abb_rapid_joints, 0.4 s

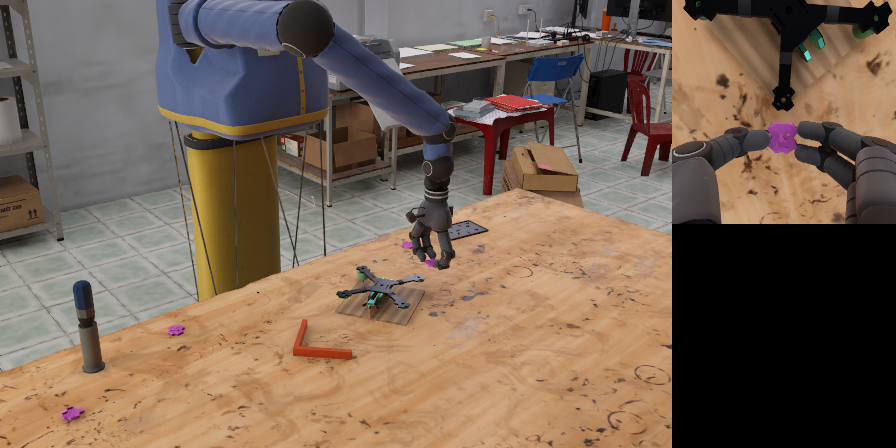R joints 97 9 -128 94 -53 4 10, 737 32 81, -1 0 -100, -96 28 1, 29, tips 0 -27 159, 15 24 160, -15 24 160. Torso joints 806. Base. Camera 1869 -1276 893, -70 60 -38, 65 76 0
MoveAbsJ [97.1,9.1,-128.3,93.7,-52.6,4.3,9.7], vmax, fine, tool0;
g_MoveTo 28.8;
Set_thumb [0.0,-27.4,158.9];
Set_index [15.2,24.0,159.8];
Set_middle [-15.2,23.7,159.8];
Set_torso [805.5];
Set_base [0.0,0.0,0.0];

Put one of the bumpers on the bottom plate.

MoveAbsJ [95.1,10.0,-127.3,92.6,-53.6,3.1,7.8], vmax, fine, tool0;
g_MoveTo 14.2;
Set_thumb [0.0,-23.6,157.4];
Set_index [15.2,21.1,158.8];
Set_middle [-15.2,20.7,159.7];
Set_torso [814.3];
Set_base [0.0,0.1,0.0];
